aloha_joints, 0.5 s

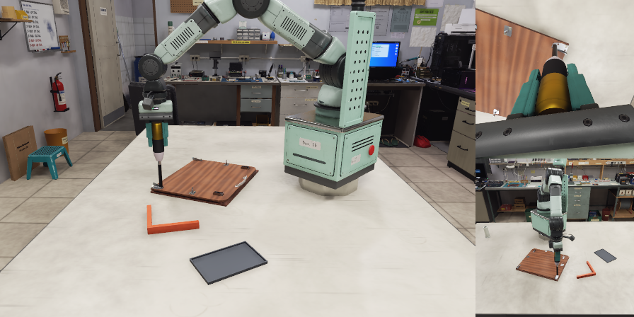R joints -62 52 -12 80 12 49 81, 329 445 171, 0 0 -100, 57 82 0, 34. Camera -596 1012 487, 67 -66 -33, -70 -72 1
[-1.084, 0.905, -0.202, 1.396, 0.218, 0.857, 1.417, 0.37]

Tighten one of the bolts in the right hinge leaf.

[-1.082, 0.915, -0.199, 1.396, 0.220, 0.847, 1.415, 0.00]
